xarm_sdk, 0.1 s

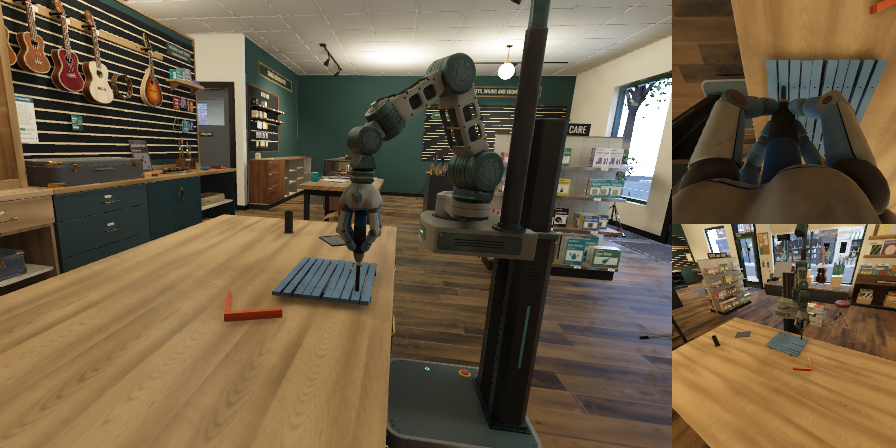R 356 337 156, 0 0 -100, 69 -73 0, 25, tips 0 -23 155, 22 0 156, 0 21 155, -22 0 156. Base. Camera 289 1224 398, 14 -97 -21, -99 -15 4
arm.set_servo_cartesian([356.0, 337.4, 156.2, -179.9, 0.0, 43.4])
arm.set_gripper_position(134)
arm.move_thumb(0.0, -23.2, 155.5)
arm.move_index(21.6, 0.0, 155.7)
arm.move_middle(0.0, 21.1, 155.5)
arm.move_ring(-22.3, 0.0, 155.9)
base.move(0.0, 0.0, 0.0)

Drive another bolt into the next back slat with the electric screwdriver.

arm.set_servo_cartesian([355.9, 335.5, 163.8, -179.9, 0.0, 43.4])
arm.set_gripper_position(55)
arm.move_thumb(0.0, -9.2, 149.4)
arm.move_index(-5.4, 0.0, 139.7)
arm.move_middle(0.0, -3.9, 140.6)
arm.move_ring(5.5, 1.0, 139.0)
